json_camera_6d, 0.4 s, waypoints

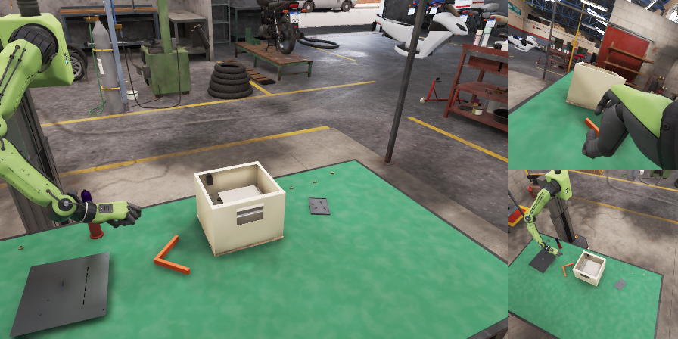R -413 174 1158, 26 58 77, 92 -39 -2, 19, tips 17 23 106, 17 70 108, 6 44 75, -10 40 66. Base. Camera 846, 1 -87 -49
{"arm": {"position": [-0.413, 0.174, 1.158], "rotation": [-0.287, -0.718, 0.634, 0.921, -0.389, -0.024], "gripper": 0.019, "thumb": [0.017, 0.023, 0.106], "index": [0.017, 0.070, 0.108], "middle": [0.006, 0.044, 0.075], "ring": [-0.010, 0.040, 0.066]}, "base": [0.000, 0.000, 0.000]}

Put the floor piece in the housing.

{"arm": {"position": [-0.505, 0.274, 1.077], "rotation": [-0.279, -0.480, 0.832, 0.949, -0.271, 0.161], "gripper": 0.019, "thumb": [0.017, 0.024, 0.106], "index": [0.017, 0.071, 0.108], "middle": [0.006, 0.044, 0.075], "ring": [-0.010, 0.040, 0.066]}, "base": [0.000, 0.000, 0.000]}
